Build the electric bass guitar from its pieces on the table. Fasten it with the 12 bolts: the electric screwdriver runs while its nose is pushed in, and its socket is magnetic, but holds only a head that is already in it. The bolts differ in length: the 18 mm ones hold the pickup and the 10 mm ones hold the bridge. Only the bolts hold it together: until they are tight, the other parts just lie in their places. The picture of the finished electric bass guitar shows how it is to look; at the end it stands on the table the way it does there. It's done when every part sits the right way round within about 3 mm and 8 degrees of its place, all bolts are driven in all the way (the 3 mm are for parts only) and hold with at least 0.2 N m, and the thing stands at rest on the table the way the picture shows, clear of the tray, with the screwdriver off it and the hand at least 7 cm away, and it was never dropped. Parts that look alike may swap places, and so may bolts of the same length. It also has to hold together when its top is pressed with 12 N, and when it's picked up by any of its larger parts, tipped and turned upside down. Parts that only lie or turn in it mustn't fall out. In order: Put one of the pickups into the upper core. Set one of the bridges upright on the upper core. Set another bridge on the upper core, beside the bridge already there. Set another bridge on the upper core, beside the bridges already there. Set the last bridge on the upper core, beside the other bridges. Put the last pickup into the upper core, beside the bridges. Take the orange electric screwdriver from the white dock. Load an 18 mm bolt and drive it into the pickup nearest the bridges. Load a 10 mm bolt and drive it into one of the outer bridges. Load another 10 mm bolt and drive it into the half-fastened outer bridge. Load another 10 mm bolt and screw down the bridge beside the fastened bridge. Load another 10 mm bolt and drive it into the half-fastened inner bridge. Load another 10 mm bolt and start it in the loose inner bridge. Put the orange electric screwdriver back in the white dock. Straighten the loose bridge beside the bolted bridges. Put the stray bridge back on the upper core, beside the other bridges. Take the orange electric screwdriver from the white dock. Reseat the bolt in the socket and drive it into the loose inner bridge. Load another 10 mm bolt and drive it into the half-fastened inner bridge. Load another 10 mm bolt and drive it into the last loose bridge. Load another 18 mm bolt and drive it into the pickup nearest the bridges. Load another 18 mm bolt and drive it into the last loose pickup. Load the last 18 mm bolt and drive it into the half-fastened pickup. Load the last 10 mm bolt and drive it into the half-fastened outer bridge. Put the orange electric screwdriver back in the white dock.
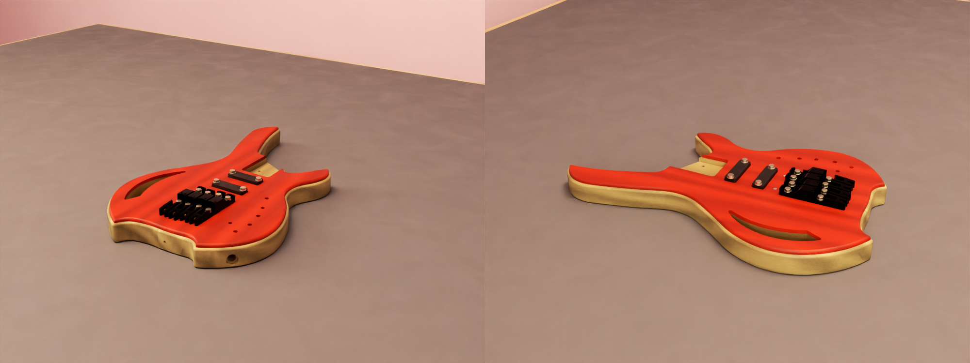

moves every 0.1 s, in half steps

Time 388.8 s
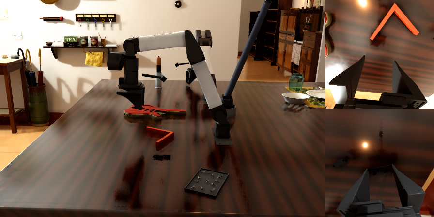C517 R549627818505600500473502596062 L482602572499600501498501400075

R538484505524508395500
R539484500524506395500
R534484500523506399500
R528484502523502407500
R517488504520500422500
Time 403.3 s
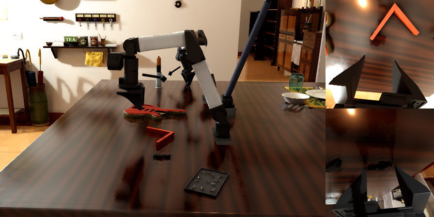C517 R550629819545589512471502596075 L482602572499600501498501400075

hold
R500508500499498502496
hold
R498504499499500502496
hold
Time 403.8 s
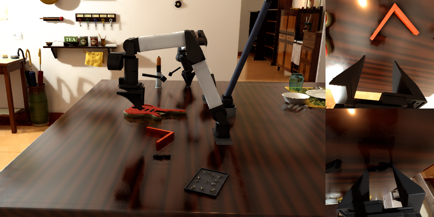C517 R550630819545589511471502596063 L482602572499600501498501400075

R498502503502500501496
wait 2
R497496501
R498488499
R493474493499496502500
R489458485496488502500
R474448470494474505500
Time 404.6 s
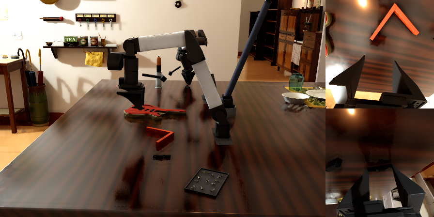C517 R550628819544589512470502596063 L482602572499600501498501400075

R459444450494456508500
R446448424492440512500
R439456399491424513500
R436464385491416513500
R434472374491410513500
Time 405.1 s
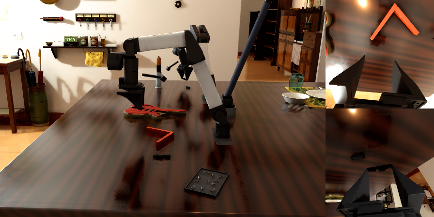C517 R541618804534591522441502581063 L482602572499600501498501400075

R435478370492408512500
R435482365492406512500
R436486363493404510500
R440488361492402509500
R443492361492398509500
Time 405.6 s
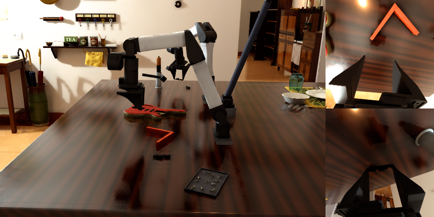C517 R530614778514594531407501537063 L482602572499600501498501400075

R445494362492396509500
R446496360494392508500
R444496359494390508500
R441494360494386508500
R440494361494386508500
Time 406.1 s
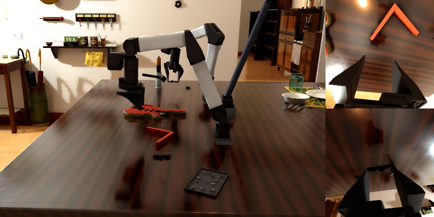C517 R520613751490595528404498473063 L482602572499600501498501400075

R436494363497384508500
R434492364497382508500
R430490366499384509500
R426486368499384509500
R423486366500386510500
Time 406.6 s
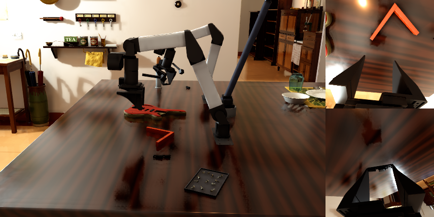C517 R508612725472595512445494417063 L482602572499600501498501400075

R424484364500388510500
R425486363500392510500
R425488363500394510500
R425492363500398510500
R428494362500400510500
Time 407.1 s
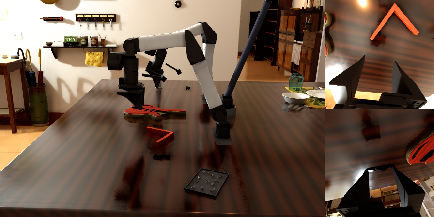C517 R494609699466594491507493401063 L482602572499600501498501400075

R433498361500402510500
R439500363502402508500
R446506363502404508500
R451512367500404507500
R459522367501406506500
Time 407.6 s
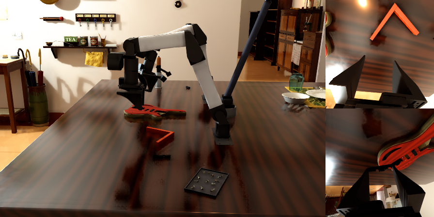C517 R482609673471592473560496420063 L482602572499600501498501400075

R460528368500408507500
R465534371500414507500
R469538379497424508500
R478540402497440508500
R485544431
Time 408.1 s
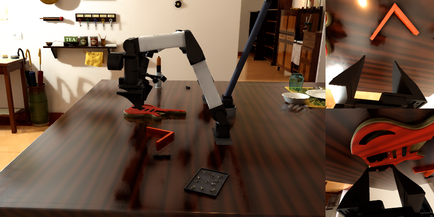C517 R473615648482590461590500457063 L482602572499600501498501400075

R491540460499476502500
R493532478
R492520487
hold
hold
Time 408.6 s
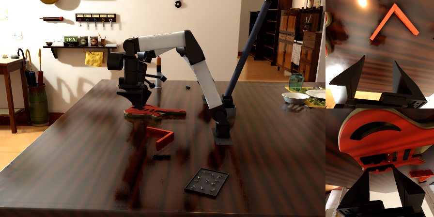C517 R473620644485590460594500466063 L482602572499600501498501400075

hold
hold
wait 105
R497502498
R492502497496496502500
R490504498496494502500
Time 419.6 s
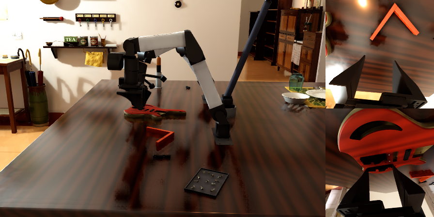C517 R472621644485590460594500466063 L482602572499600501498501400075

R492512497
R496518499497494501500
R497520498
R495518497
hold
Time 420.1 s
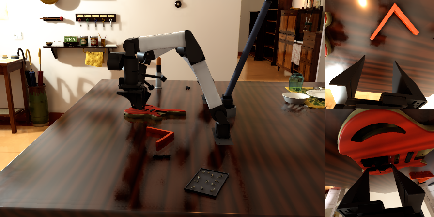C517 R472623644486590459595500468063 L482602572499600501498501400075

hold
hold
R498504496
hold
hold
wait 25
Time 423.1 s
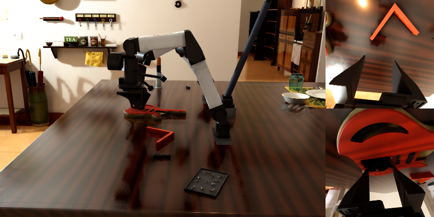C517 R472624644486590459595500468063 L482602572499600501498501400075

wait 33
R498502496
R499504494
hold
R502506494
hold
hold
R501500496
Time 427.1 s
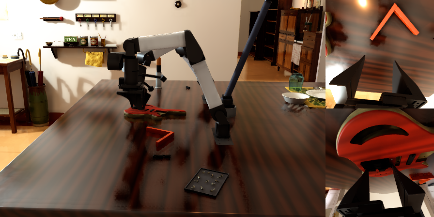C517 R472624644486590459595500468063 L482602572499600501498501400075

R501500496499500502514
R501500496499500502504
hold
R498498499499500502500
R500496500
R500494500
R500490500
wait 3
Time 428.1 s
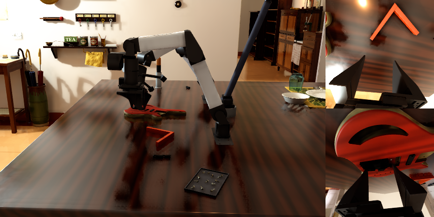C517 R472624643486590458595500469067 L482602572499600501498501400075

R501492498
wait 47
R502494501
R501494503
R498496506
R497498505
R495500504
R493502503
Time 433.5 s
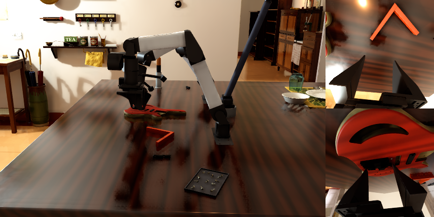C517 R472624644485590458595501468067 L482602572499600501498501400075

R493502503
R493504503
R495506504
R497506505
hold
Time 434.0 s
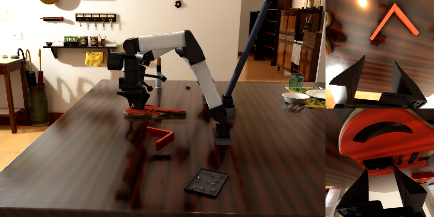C517 R470624644485590458595501468067 L482602572499600501498501400075

R498504503
hold
hold
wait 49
R499502502500498500508
R500502500
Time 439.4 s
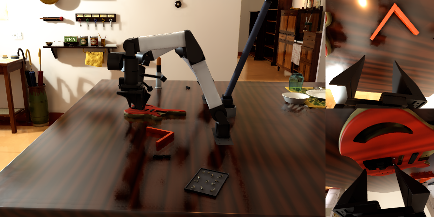C517 R470624645486590458595500468075 L482602572499600501498501400075

R501502498
R505500496
R507498497
R507498497
R507496497
hold
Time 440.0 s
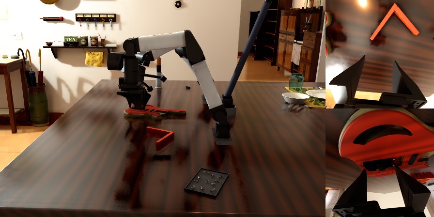C517 R471624644486590458595500469075 L482602572499600501498501400075

R503494495
hold
R501496498500500500496
hold
R501496498500500500496
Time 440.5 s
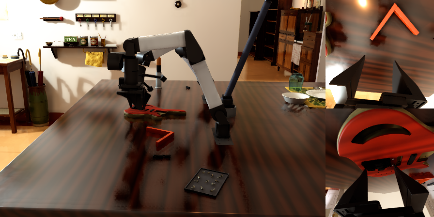C517 R471624644486590458595500469067 L482602572499600501498501400075

R501496498
hold
R502496501
hold
R502496504
hold
R502496504
R502498504
R502498504
hold
hold
R503496502
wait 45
R503498502500500500508
hold
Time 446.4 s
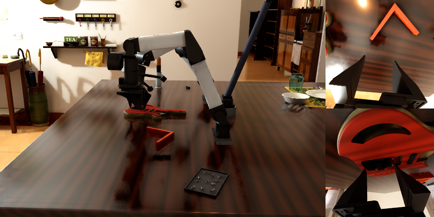C517 R471624644486590458595500469074 L482602572499600501498501400075

R503496499
R503496495
R505494493
hold
R503494495
hold
R499496497500502500496
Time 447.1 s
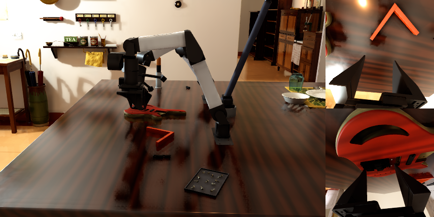C517 R472624644487590458595500469075 L482602572499600501498501400075

hold
R501496498500502500496
hold
R504498501
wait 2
R503498502
R502498504
hold
R503498507
hold
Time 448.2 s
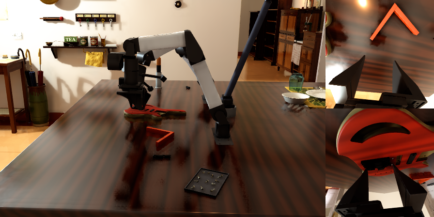C517 R471624644486590458595500469067 L482602572499600501498501400075

hold
R503496502500500500500
hold
hold
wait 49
R501496498500500500508
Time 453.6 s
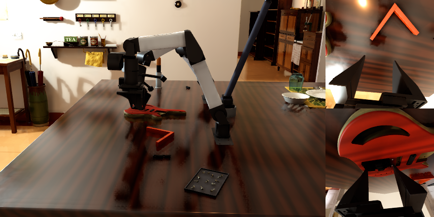C517 R472624644486590459595500469067 L482602572499600501498501400075

R502496497
hold
R502496494
R502498494
R502500494
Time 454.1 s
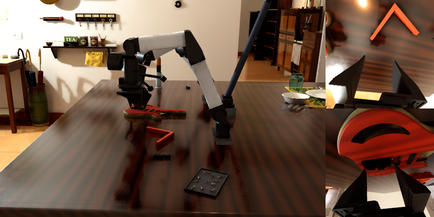C517 R472624643486590458595501469075 L482602572499600501498501400075

R502502494
hold
hold
R503504499
R502504501501502498496
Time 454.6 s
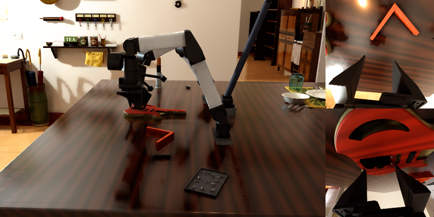C517 R472624643486590458595501469075 L482602572499600501498501400075

hold
R502504501501502498496
R502504501501502498496
hold
R503504502
R505504503
R505502506
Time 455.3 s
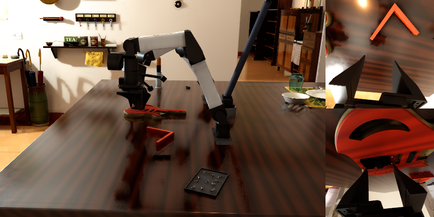C517 R471624643485590458595501469067 L482602572499600501498501400075

R504500508
R506500509
hold
hold
hold
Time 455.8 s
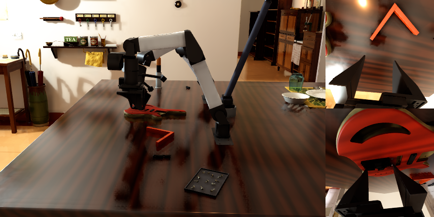C517 R471624644485590459595501468067 L482602572499600501498501400075

R506494502
hold
hold
hold
hold
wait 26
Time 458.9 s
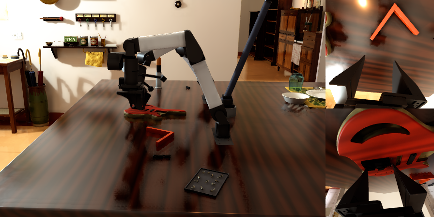C517 R472624644485590459595501468067 L482602572499600501498501400075

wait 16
R506496502
R507494505499500497505
R510490507
R510484507
R508474506
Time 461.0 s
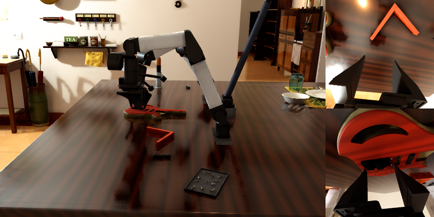C517 R472623644485590459595501468072 L482602572499600501498501400075

R503468502
R500470500
R499476497
hold
R506496502
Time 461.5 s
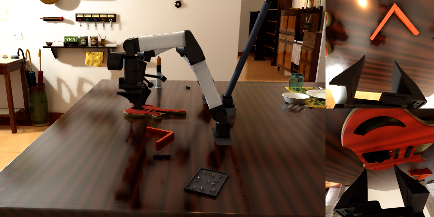C517 R471618644484589458595502468072 L482602572499600501498501400075

hold
hold
hold
hold
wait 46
R503498509500506500500 L502504494502490497500
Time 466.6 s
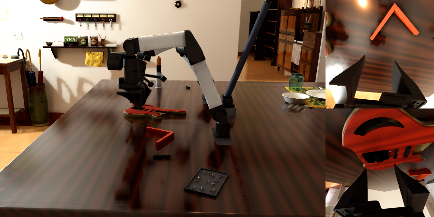C517 R471618644485590458595501468072 L482602572499600501498501400075

R503492524500516500500 L504512483506476495500
R512484552503530499500 L512520462511454491500
R520474580504542498500 L520528436515432486500
R532472605508552496500 L525534415518414481500
R542472622509558494500 L528536403519404479500
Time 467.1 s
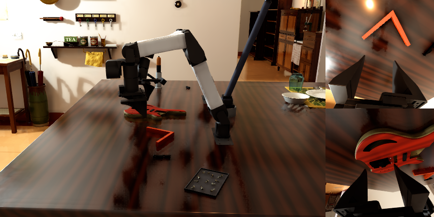C517 R476615657481591464588499452072 L486606561505600507529505405075

R555474631510562490500 L535538397523398477500
R566476636511562488500 L541538395524394475500
R574478636511562488500 L544536394526394477500
R580480633512562486500 L541534395526392477500
R584480631510562485500 L540532394528394478500
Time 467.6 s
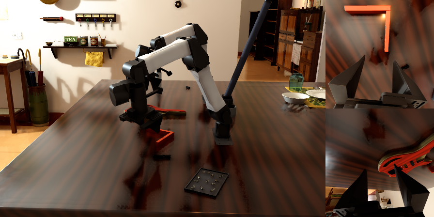C517 R488611682476594477565498424072 L494614537508596525582508443075

R586480628510562485500 L540530394528394478500
R590480626510560485500 L539532398526400479500
R595480622509560484500 L536534406524410483500
R598480619509560484500 L531538424521428488500
R599480617510560482500 L523540445516450491500
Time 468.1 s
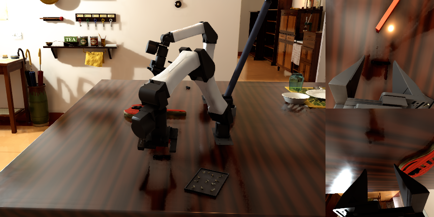C517 R503606705476596490533498405072 L502621517500591541600501496075

R598484614510558482500 L512536469511470495500
R600488613508558481500 L500528486
R602490609507556483500 L495520494
R600490601506552485500
R586490584505544489500 L494508498499496502500
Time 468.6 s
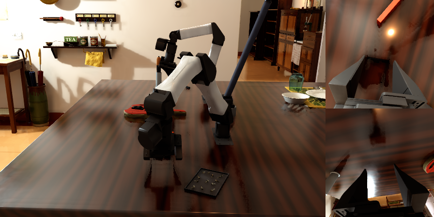C517 R518604725480598501499501400072 L504625515498590544600500505075

R566492563504534491500
R543496540502520494500
hold
hold
R508500503
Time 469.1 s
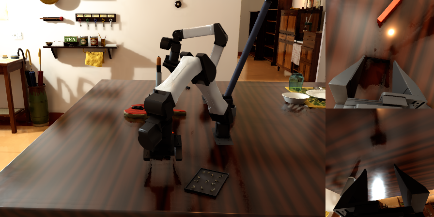C517 R526603733484599505483502401072 L504626515498590543600500505075

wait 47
L495502497
L496502492495498504500
L496504488492498504500
L497506486489500505500
L497508486
L499510487
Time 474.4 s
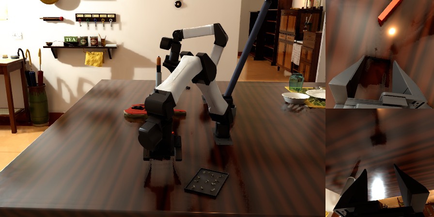C517 R526603733484599505483502401072 L504626514497591541600501505075

L498512489
L500510490
hold
hold
hold
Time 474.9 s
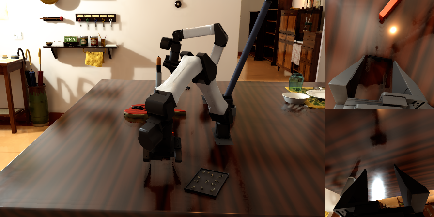C517 R526603733484599505483502401072 L503627513496592540600502505075

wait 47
L499506497
L499512497
L498518499
L500522500
L500520500497500501500
hold
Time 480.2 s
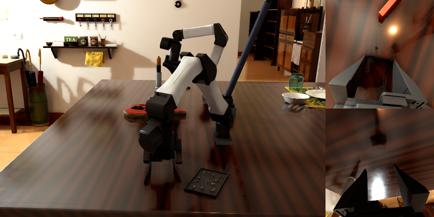C517 R526603733484599505483502401072 L504629514496592540600502505075

L499508497
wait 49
L499504497498500499500
L499502497
L499500497
L499500497498500499496
hold
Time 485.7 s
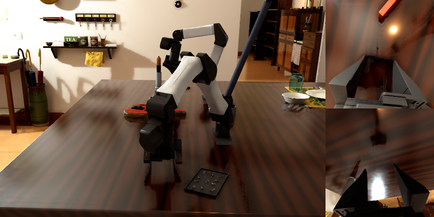C517 R526603733484599505483502401072 L503629514496592539600502505075

L501500498499500497496
hold
L501502498501500498496
hold
L502502501501500498496
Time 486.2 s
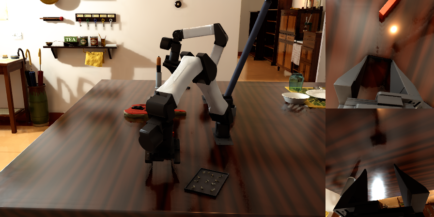C517 R526603733484599505483502401072 L503629513496592539600503505063

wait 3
L502498501501500498496
L503490502
L504482501498498496500
L508470498487496486500
L510458490471492475500
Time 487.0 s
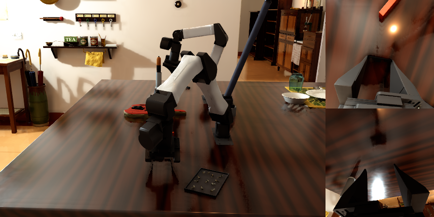C517 R526603733484599505483502401072 L503627513497593537600502505062

L506452477445486467500
L503450468420478461500
L499452463398470461500
L494458457384462468500
L490472452374456478500
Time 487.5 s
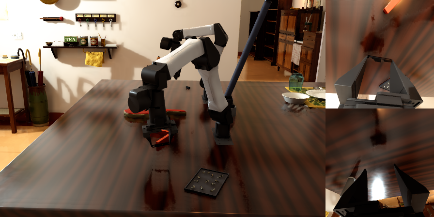C517 R526603733484599505483502401072 L503617513514599492598487515062

L487486452371454489500
L487506459376456499500
L489520470386464506500
L496532485411476506500
L501534496437486507500
